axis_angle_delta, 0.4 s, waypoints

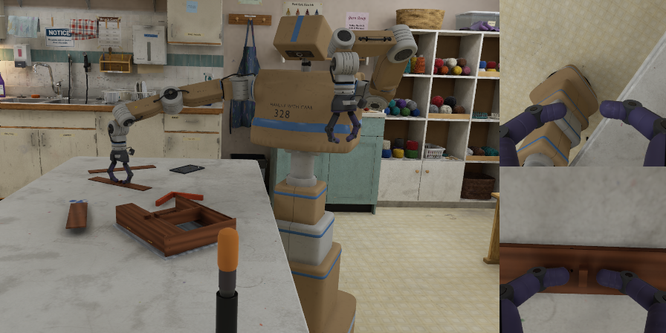R 325 -689 2, 0 0 -100, 9 100 0, 26, tips 0 -21 130, 0 21 130. L 415 245 282, -1 5 -100, 84 -53 -4, 32, tips 0 25 131, 0 -24 131. Base. Camera 1745 515 506, -89 -39 -23, -40 91 3

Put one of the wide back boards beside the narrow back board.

right position: 0.0 0.0 -0.1; rotation: 0.64 0.66 0.39 0.1; gripper: 1.3; thumb: 0.0 0.6 0.0; index: 0.0 -0.8 0.0
left position: 0.0 0.0 0.0; rotation: -0.45 -0.79 -0.41 0.2; gripper: 3.3; thumb: 0.0 0.0 0.0; index: 0.0 0.0 0.0
